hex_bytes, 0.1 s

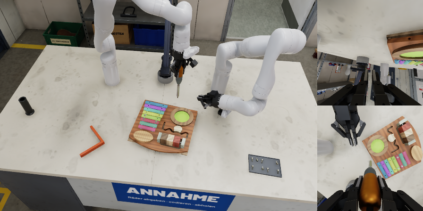R 105 831 949, 2 100 0, -73 1 -69, 34. L 234 1001 929, -61 49 63, -66 12 -74, 8. Camera 1103, 0 75 66, 100 0 0

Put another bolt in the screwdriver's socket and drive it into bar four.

7EF918820800800800FFF85F83F77879D845756E4F
